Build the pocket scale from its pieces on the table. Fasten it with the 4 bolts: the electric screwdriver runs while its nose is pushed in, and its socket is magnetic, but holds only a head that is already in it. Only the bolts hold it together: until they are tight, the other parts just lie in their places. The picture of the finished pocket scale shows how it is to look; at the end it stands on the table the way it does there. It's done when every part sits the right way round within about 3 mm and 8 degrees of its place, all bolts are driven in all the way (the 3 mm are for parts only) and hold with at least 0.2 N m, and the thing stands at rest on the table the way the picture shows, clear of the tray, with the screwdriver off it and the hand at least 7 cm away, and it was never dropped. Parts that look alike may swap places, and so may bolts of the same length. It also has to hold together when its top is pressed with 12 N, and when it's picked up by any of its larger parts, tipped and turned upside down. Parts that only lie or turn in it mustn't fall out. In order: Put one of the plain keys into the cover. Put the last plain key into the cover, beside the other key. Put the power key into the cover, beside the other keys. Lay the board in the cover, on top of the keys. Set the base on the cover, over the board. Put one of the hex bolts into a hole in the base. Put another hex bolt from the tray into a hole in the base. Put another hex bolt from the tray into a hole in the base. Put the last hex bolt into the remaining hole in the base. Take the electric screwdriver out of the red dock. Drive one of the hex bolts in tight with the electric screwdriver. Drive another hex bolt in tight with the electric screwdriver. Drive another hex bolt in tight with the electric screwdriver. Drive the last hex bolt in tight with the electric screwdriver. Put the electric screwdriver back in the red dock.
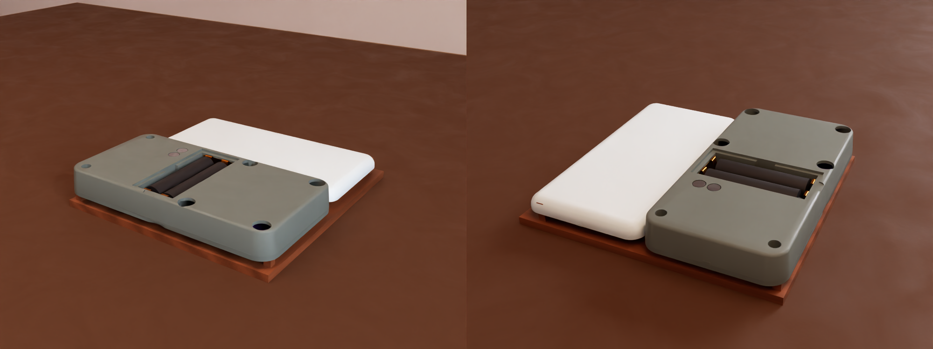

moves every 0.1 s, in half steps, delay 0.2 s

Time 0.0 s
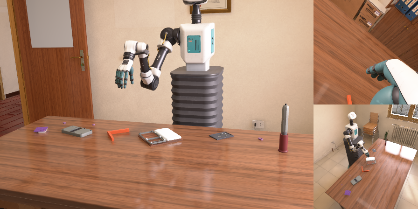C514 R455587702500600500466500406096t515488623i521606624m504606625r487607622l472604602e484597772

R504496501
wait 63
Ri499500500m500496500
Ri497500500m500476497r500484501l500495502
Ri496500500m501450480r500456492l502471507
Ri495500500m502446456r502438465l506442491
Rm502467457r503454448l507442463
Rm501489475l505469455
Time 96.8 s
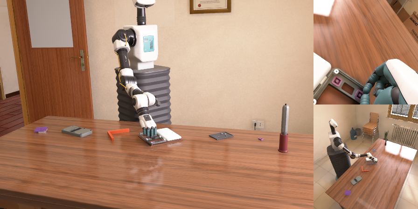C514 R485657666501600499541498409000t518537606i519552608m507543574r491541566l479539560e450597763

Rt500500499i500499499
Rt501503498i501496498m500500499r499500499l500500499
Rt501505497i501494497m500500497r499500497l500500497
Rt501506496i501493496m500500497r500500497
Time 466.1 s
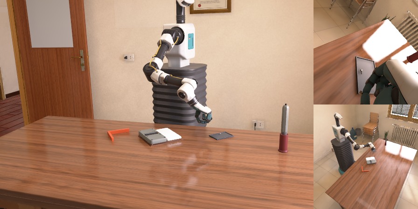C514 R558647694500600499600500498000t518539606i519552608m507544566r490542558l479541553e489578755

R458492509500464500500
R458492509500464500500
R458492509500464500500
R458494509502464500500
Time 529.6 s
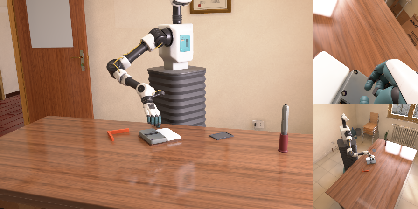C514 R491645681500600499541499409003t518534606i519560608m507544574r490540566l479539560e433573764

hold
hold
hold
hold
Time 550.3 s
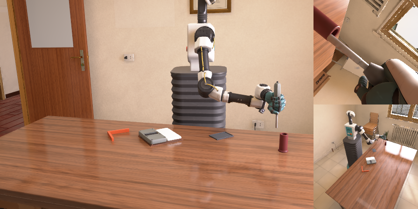C514 R632611631448508415585512449000t535563603i520537568m505536568r491533564l478531561e565597712

R467510568502506500500
R469508568502506498500
R469508568504506499500
R469510566504506501500
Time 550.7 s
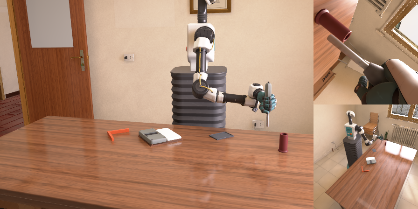C514 R625614645445509417583513446000t535563603i520537568m506536568r491533564l478531561e558600718

R469510566502506500500
R466510570502506500500
R469508566504504499500i501508491
R474508557504504499500
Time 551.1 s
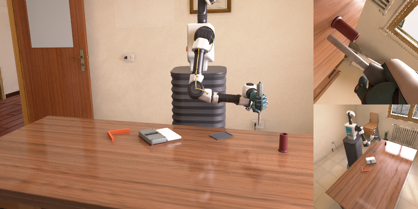C514 R618616659442511419581514444000t535563603i520537568m506536568r491533564l478531561e552604727

R480506546
R485504536502504500500
R488502527r498510487
hold
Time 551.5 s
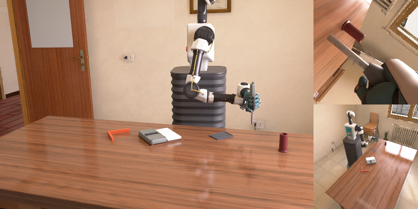C514 R612619670440512421580515442000t535563603i520537568m506536568r491533564l478531561e547606737

hold
hold
Rr499510487
hold
hold
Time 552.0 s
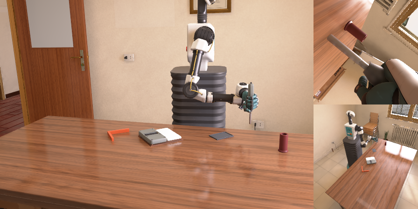C514 R611619673440512421579515441000t535563603i520537568m506536568r490533564l478531561e546607740

B500500498
B499500490
B498500479
Ri500508491 B498499468
B497499458
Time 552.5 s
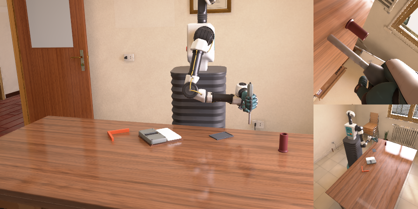C514 R610619672439512422579515440000t535563603i520537568m506536568r491533564l478531561e545607740

B496499449
B496499441
Rl501508486 B496499433
B495499428
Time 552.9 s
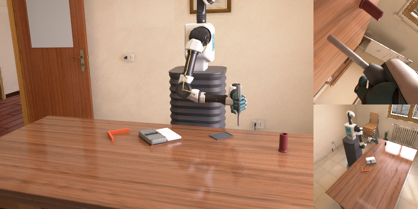C514 R589619668428512432569515430000t535563603i520537568m506536568r491533564l478531561e536607744

B494498423
Rl500508486 B494498421
Rr500510487 B494499420
B494499421
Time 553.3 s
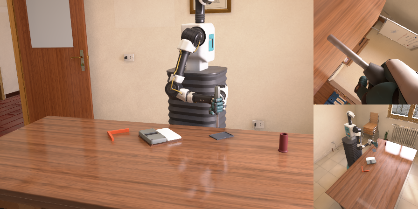C514 R556619668415512449552515416000t535563603i520537568m506536568r491533564l479531561e522607754

B495499423
Rm499509488 B495499427
R504496501r499510487 B495499434
B496499440
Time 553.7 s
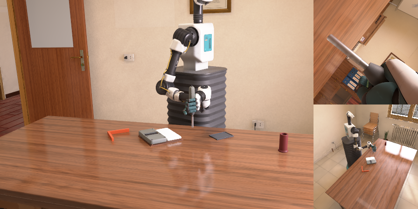C514 R526619675406512468534515407000t535563603i520537568m506536568r491533564l478531561e509607768

Ri501508491 B497499449
Rm500509489 B497499457
B497499467
B498500479
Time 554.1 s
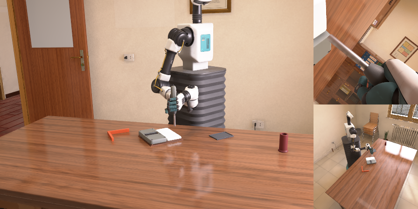C514 R500619687402512487515515402000t535563603i520537568m505536568r491533564l478531561e501607780

B499500490
hold
Rr498510487
Rl499508486
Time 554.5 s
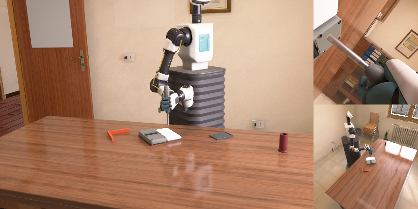C514 R493619692401512492510515402000t535563603i520537568m505536568r491533564l478531561e499607785

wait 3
Rr499510487
hold
hold
Rl500508487
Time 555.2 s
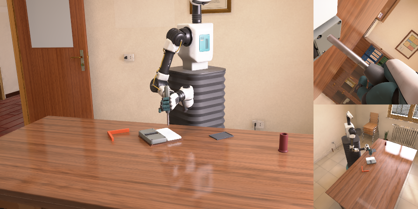C514 R493619691401512492510515402000t535563603i520537568m505536568r491533564l478531561e499607785

hold
hold
hold
hold
hold
hold
Ri500508492
Rl501508486
Rm500509490
hold
hold
Rr500510487
hold
hold
Rl500508487
hold
hold
Rr499510488
hold
hold
hold
Rr498510487
hold
Rm499509489
Ri501508491
Rl499508487
hold
hold
hold
Rm500509489
Rl500508487
Rr499510488
hold
hold
hold
hold
hold
Rr500510487
Ri500508491
Rl501509487
hold
hold
hold
Rl500508487
Rr499510488
hold
Rm500509489
Rr498510487
Rl499508487
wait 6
Rl500508487
Ri501508491
Rr499510488
hold
hold
hold
hold
hold
R500498498r500510487
R493508491
R488518484l501509487
R486522482
